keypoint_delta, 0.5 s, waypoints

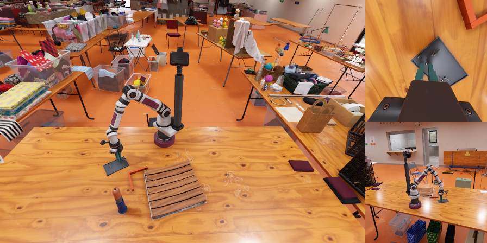R -396 957 758, 0 100 0, -19 0 -98, 10. Camera 979, 3 62 78, 100 -5 0

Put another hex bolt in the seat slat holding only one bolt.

R500507500499501500500501500
